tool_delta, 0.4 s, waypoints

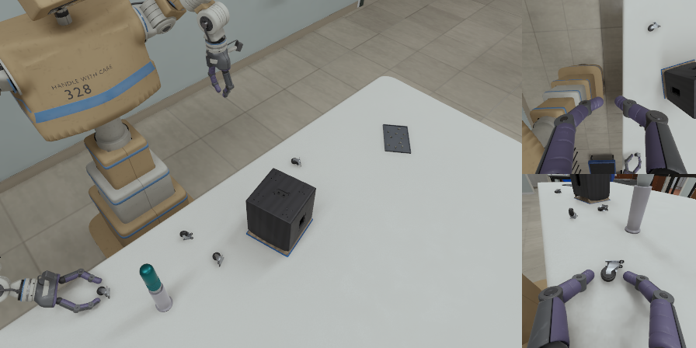R -485 1020 445, 88 45 18, 20 0 -98, 43, tips 0 -30 146, 0 29 147. L -135 725 965, 0 100 1, 66 1 -75, 16, tips 0 17 146, 0 -16 147. Base. Camera 1038, -1 76 65, 100 2 0

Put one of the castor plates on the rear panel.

R499500509500500500499t500500500i500499500 L500500500500500500501t500499500i500500500 B500500500
